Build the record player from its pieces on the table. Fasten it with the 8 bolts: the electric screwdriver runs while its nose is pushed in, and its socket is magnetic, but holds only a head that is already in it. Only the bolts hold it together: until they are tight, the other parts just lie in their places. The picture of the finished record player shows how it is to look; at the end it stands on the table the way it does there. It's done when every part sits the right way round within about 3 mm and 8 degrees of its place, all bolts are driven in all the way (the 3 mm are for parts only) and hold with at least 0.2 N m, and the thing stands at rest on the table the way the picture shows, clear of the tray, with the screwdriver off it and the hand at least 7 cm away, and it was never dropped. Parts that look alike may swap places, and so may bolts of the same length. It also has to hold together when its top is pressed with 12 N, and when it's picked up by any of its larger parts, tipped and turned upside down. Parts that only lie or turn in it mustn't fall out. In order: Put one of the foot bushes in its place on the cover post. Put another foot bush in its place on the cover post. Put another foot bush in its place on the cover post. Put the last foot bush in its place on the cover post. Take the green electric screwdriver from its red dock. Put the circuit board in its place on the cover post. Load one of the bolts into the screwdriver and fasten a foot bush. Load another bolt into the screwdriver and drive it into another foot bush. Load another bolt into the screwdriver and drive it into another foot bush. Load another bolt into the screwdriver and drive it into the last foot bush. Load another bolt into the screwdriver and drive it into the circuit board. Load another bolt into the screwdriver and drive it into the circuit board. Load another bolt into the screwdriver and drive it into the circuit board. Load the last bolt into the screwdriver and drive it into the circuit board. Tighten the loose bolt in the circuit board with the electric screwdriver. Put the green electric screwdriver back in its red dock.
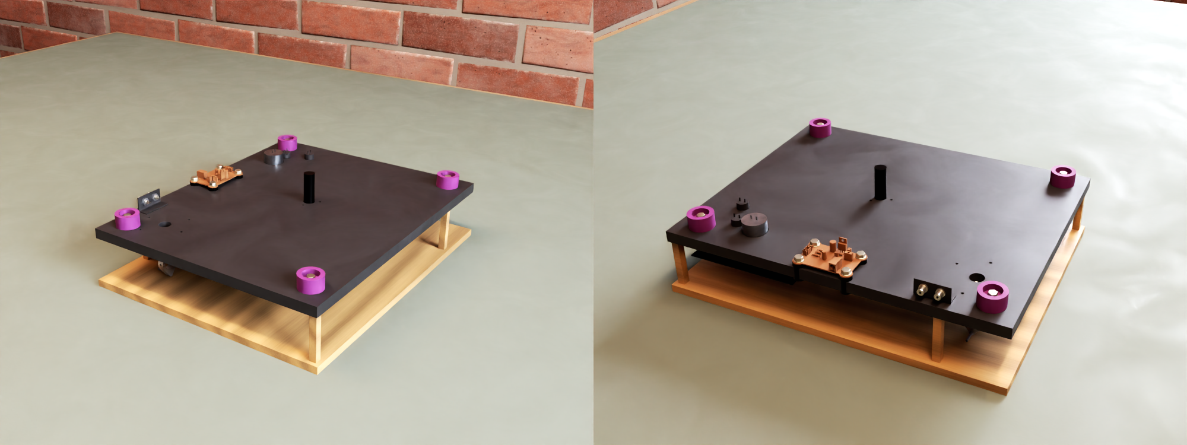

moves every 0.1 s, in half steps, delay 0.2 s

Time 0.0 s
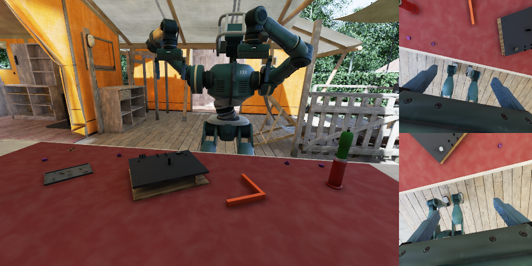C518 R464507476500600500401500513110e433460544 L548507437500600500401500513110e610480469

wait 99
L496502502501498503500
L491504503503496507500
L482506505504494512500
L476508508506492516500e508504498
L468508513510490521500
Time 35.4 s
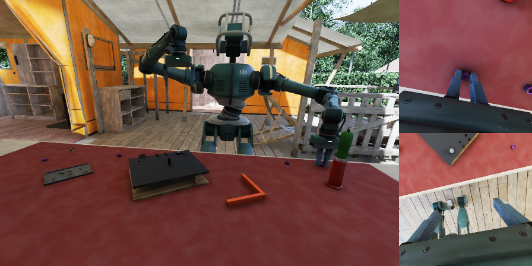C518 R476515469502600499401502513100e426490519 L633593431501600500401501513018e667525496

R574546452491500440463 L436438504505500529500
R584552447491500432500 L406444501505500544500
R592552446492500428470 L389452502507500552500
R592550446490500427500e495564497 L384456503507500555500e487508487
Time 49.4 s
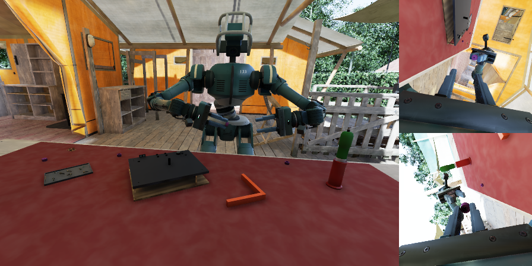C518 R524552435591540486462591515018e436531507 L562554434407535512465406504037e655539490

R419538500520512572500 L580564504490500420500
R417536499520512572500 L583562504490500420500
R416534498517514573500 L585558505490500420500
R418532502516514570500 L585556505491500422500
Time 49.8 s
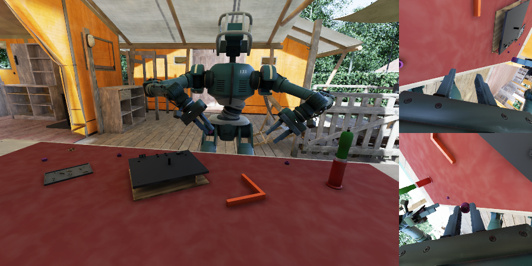C518 R507560435558581490425558531018e436516503 L578568435441581507420441510040e659528488

R426528504515514565500e528458471 L573556505491500432500
R436524504512512555500 L560558503493502445500
R458522502508508536500 L535548501496502466500
R483522501505502518500 L516536501
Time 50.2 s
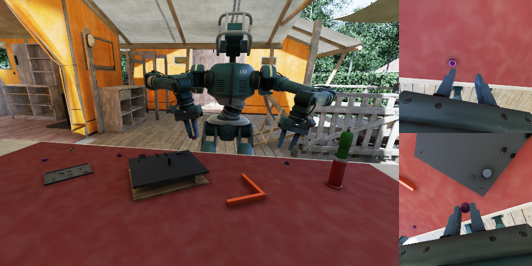C518 R490566435513599497411513544018e441507497 L595580435489599501401489512040e656525485

R496514500501500506500 L502520501500500496500
hold
L497500501500500500500
hold
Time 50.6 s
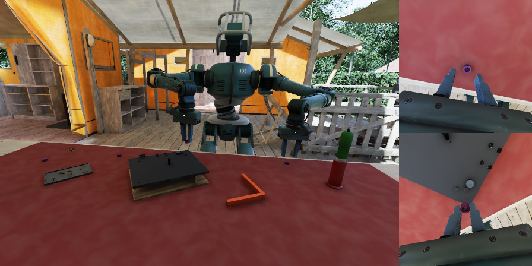C518 R486570435500600500411500546018e442507496 L598586436500600500401500513040e655526485

hold
L500500500
hold
hold
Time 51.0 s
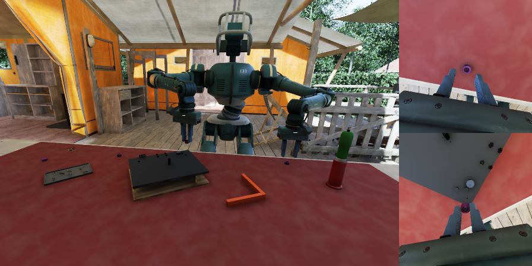C518 R486570435501600500411501546018e442507496 L598586436500600500401500513040e655526485

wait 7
R499508502
R495528504
R492546505
R493546503
R496536500
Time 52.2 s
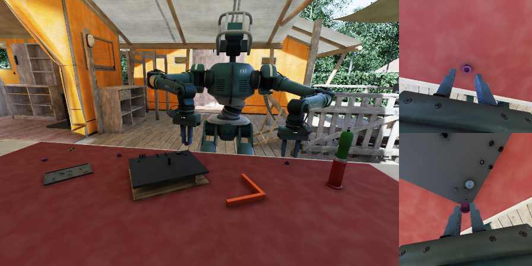C518 R485575436501600500411501546018e442510496 L598586436500600500401500513040e655526485

R498524499
R500516500
hold
hold
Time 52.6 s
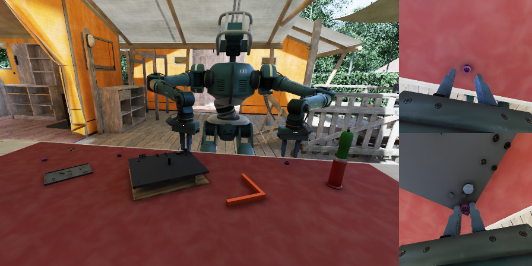C518 R485580436501600499411501546018e442513497 L598586436500600500401500513040e655526485

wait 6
R500504500502500501515
R500504500502500501509
hold
hold
